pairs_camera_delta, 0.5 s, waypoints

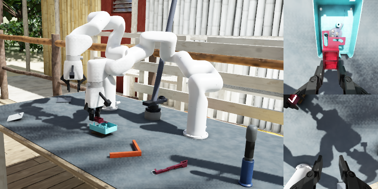R -374 -39 1568, -4 97 22, -99 0 -15, 41. L -241 106 1460, -4 97 22, -62 15 -77, 31. Camera 518, 4 -97 -22

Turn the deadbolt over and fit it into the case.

R: position x=+0 y=+0 z=+0 | L: position x=+0 y=+4 z=+0 rotation rx=+0.4 ry=+0.1 rz=-0.3 grip=-31
